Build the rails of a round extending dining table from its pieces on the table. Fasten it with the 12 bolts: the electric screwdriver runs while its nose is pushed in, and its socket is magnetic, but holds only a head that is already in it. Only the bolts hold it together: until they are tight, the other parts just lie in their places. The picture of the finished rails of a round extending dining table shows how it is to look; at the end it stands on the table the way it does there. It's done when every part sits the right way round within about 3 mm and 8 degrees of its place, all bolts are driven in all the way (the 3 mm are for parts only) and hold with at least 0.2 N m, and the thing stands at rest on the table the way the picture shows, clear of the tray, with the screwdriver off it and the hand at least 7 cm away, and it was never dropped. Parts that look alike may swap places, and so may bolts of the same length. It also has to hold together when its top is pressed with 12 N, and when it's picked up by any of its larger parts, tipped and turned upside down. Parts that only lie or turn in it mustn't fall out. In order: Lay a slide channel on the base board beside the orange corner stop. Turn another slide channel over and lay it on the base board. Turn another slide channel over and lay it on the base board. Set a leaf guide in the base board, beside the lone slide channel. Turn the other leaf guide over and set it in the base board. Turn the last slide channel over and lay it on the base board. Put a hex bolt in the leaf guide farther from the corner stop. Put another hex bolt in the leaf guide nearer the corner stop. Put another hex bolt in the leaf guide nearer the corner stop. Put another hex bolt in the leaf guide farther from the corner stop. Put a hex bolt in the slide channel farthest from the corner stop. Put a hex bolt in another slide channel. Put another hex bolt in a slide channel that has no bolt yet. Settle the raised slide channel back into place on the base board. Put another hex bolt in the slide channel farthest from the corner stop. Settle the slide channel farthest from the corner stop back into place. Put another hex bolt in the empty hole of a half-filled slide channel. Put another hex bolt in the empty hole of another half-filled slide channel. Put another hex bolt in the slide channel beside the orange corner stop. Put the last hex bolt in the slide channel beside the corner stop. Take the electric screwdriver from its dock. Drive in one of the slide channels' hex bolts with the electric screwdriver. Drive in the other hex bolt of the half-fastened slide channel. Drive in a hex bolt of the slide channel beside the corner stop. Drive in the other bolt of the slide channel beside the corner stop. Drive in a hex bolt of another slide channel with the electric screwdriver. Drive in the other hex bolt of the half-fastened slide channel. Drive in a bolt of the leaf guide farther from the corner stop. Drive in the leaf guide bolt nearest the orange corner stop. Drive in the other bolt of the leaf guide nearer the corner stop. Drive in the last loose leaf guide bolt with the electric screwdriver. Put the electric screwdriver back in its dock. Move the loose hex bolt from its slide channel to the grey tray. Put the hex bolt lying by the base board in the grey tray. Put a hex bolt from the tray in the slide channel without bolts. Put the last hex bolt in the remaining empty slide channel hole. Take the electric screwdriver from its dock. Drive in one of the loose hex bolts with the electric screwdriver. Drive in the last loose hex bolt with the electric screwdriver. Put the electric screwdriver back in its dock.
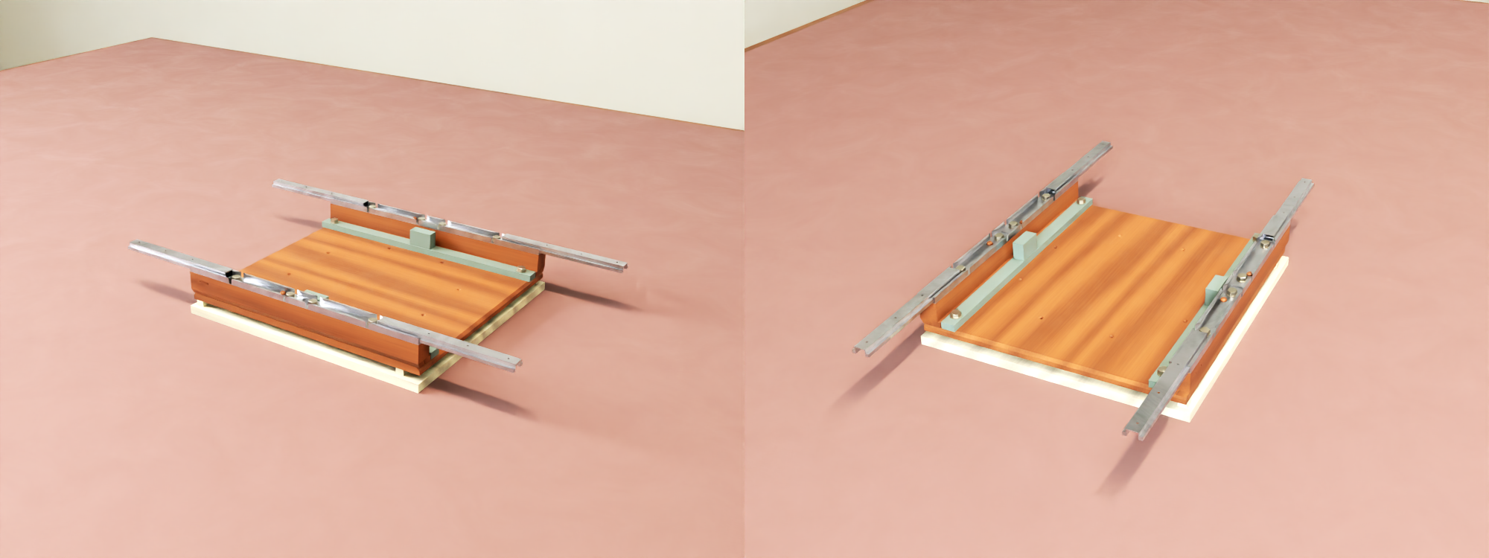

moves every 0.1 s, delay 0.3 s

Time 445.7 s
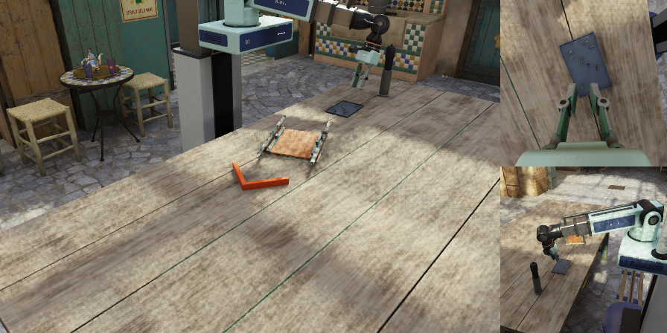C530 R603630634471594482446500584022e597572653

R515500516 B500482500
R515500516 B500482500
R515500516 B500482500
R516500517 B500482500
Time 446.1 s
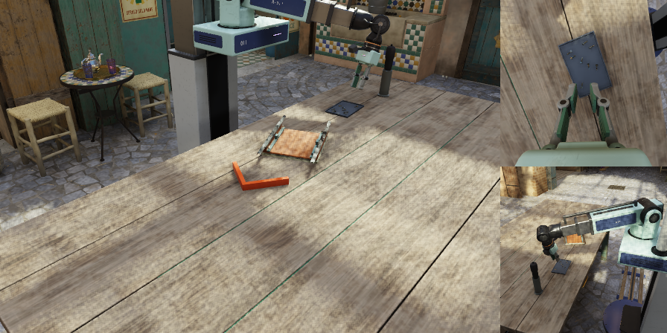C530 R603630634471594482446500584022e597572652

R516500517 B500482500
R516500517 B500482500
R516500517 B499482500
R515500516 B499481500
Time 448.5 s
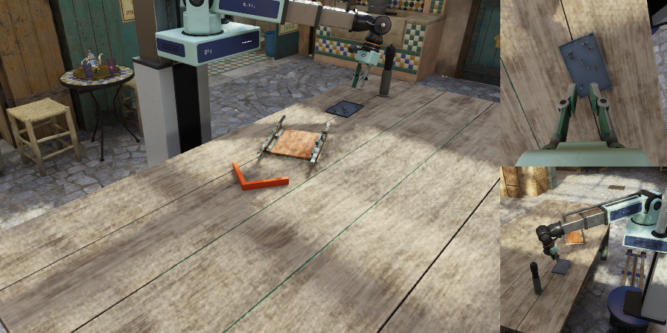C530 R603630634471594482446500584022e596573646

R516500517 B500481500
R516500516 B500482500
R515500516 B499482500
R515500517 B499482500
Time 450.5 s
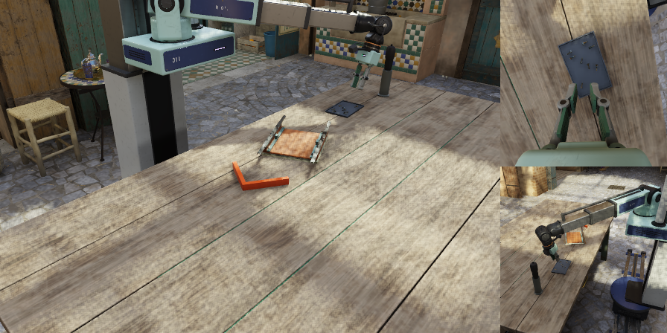C530 R603630634471594482446500584022e596573643

R513500514 B500486500
R513501514 B500486500
R512501514 B500486500
R512500513 B500486500
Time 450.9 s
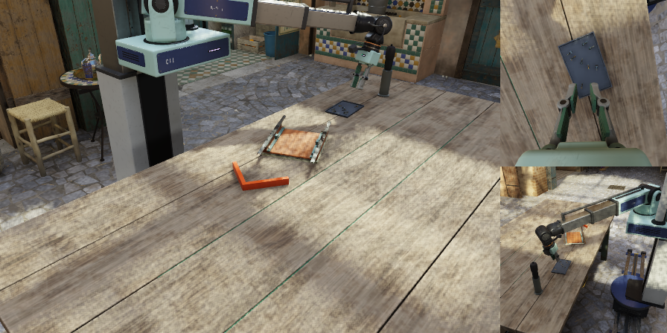C530 R603630634471594482446500584022e596573642

R512500513 B500486500
R512500512 B500486500
R511500512 B500487500
R511500511 B500487500
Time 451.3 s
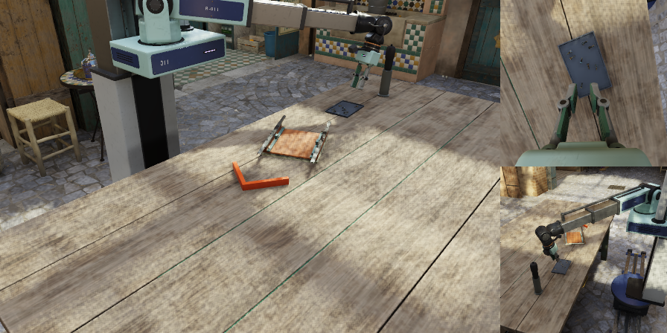C530 R603630634471594482446500584022e596573642

R511500512 B500488500
R510500511 B500488500
R510500511 B500488500
R510500511 B500488500
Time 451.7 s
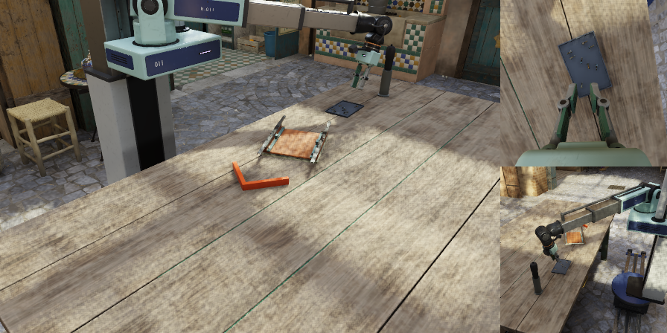C530 R604630634471594482446500584022e596573641

R510500510 B499489500
R510500510 B499489500
R509500510 B500489500
R509500509 B501490500
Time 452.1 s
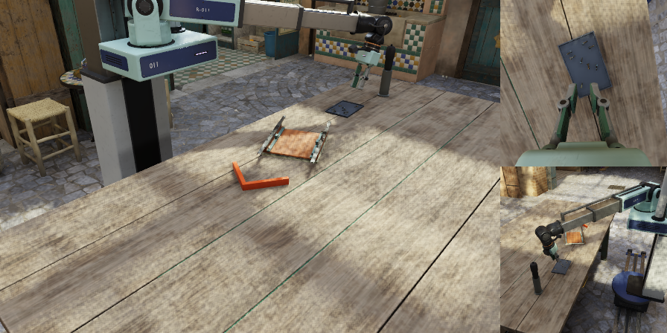C530 R603630634471594482446500584022e596573641

R508500509 B500490499
R508500509 B500491500
R507499508 B500491500
R508500508 B500491500
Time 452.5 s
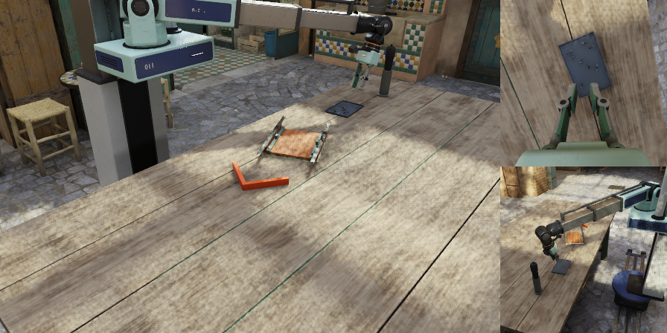C530 R604630634471594482446500584022e596573641

R508500509 B500491500
R507500508 B500492500
R507500507 B500493500
R506500507 B500493500
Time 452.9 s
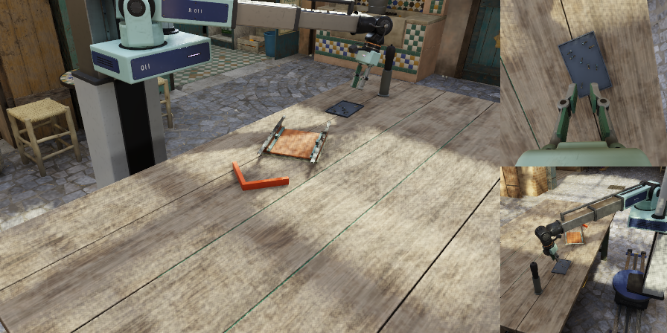C530 R603630634471594482446500584022e596573640

R506500506 B500493500
R506500506 B500493500
R506500506 B500494500
R505500505 B500494500
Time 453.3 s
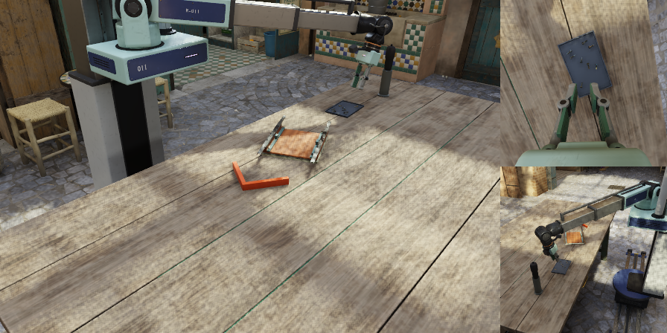C530 R604630634471594482446500584022e596573640

R504500505 B500494500
R504500504 B500495500
R504500505 B500496500
R504500505 B500496500
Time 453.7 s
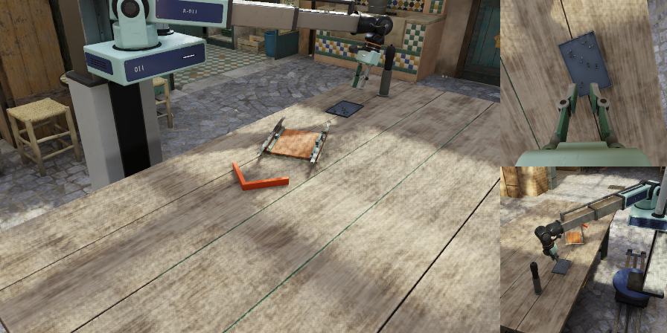C530 R604630634471594482446500584022e597573640

R504500504 B500496500
R503500503 B500496500
R503500503 B500497500
R502500503 B500497500
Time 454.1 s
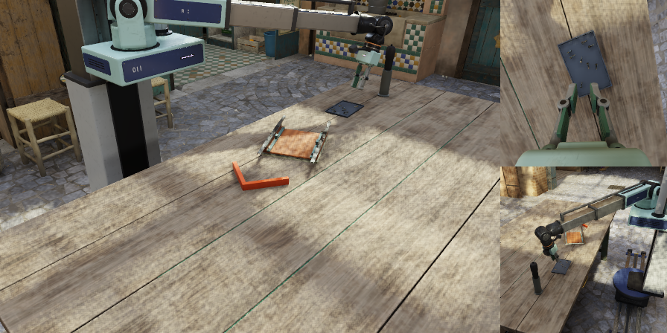C530 R604630634471594482446500584022e597573640

R502500502
B500498500
R501500501
R501500501
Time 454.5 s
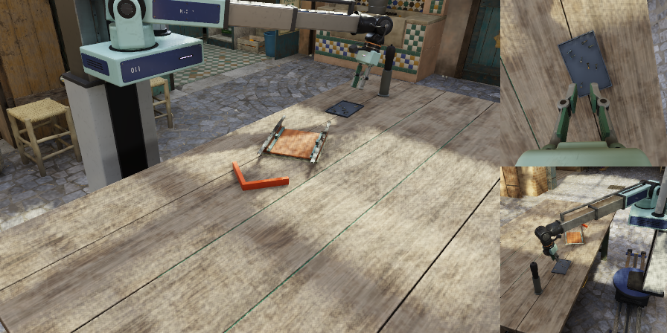C530 R604630634471594482446500584022e597573640

hold
hold
hold
hold
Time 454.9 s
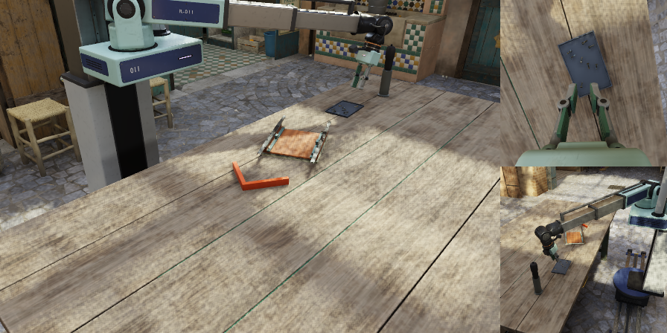C530 R604630634471594482446500584022e597573640

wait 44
R500504500500502500500
R500510499500505500500
R501518498500510500500
R502526497500514500500
R503529496500515500500
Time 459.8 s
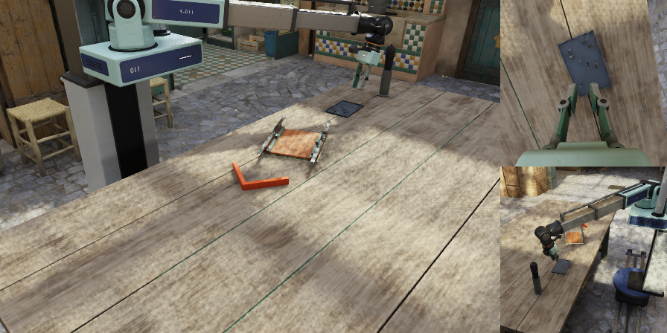C530 R604630634471594482447500585022e597574640

R502528497500514500500
R502523498500511499500
R501519499500507499500
R500514499500504500500
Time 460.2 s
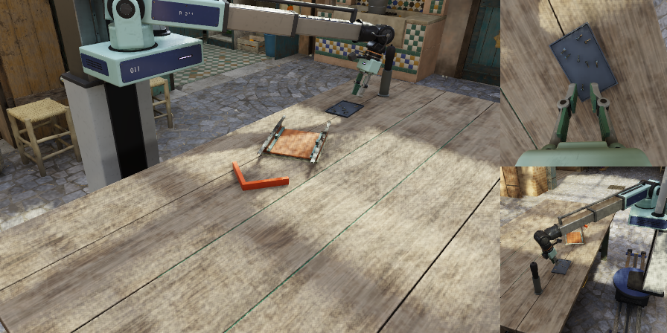C530 R604638634468594486460500591022e599580637

hold
R500503500
hold
hold
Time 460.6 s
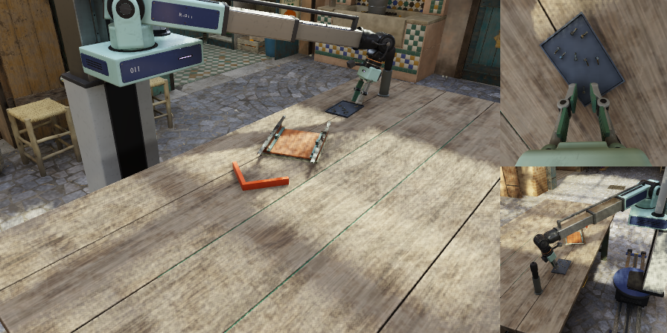C530 R605645633468594489468500595022e600587635

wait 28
R500500500500500500488
hold
hold
hold
